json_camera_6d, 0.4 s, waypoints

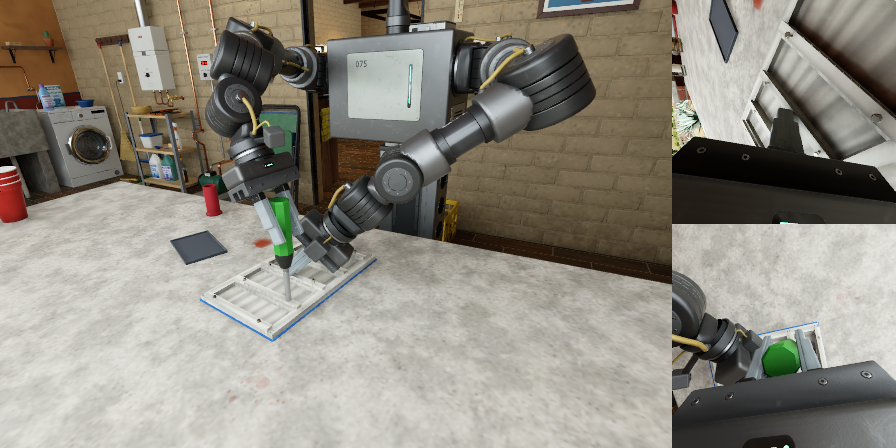R -78 13 569, 39 92 10, -60 33 -72, 31. L -88 88 703, -66 59 46, 70 70 11, 0. Base. Camera 388, -3 -92 -40
{"right": {"position": [-0.078, 0.013, 0.569], "rotation": [0.696, -0.219, -0.684, -0.605, 0.334, -0.723], "gripper": 0.031}, "left": {"position": [-0.088, 0.088, 0.703], "rotation": [0.258, -0.389, 0.884, 0.702, 0.705, 0.105], "gripper": 0.000}, "base": [0.000, 0.000, 0.000]}

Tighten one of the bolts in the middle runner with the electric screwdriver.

{"right": {"position": [-0.079, 0.013, 0.568], "rotation": [0.696, -0.218, -0.684, -0.605, 0.335, -0.722], "gripper": 0.000}, "left": {"position": [-0.088, 0.092, 0.705], "rotation": [0.260, -0.394, 0.882, 0.707, 0.699, 0.104], "gripper": 0.000}, "base": [0.000, 0.000, 0.000]}
